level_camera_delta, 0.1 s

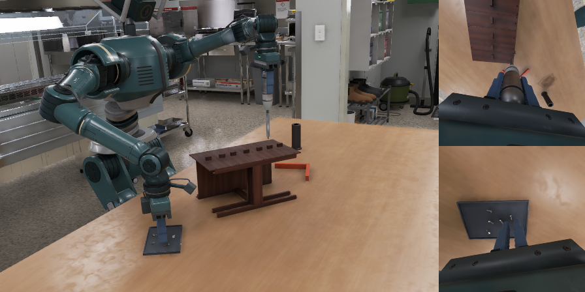R -179 562 1047, 0 100 0, 24 0 -97, 11. L 146 260 1464, 0 100 0, -27 0 96, 34. Base. Camera 595, -2 29 96, 100 5 0

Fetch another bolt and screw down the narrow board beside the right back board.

R500513499 L500502501500500500466 B500500500
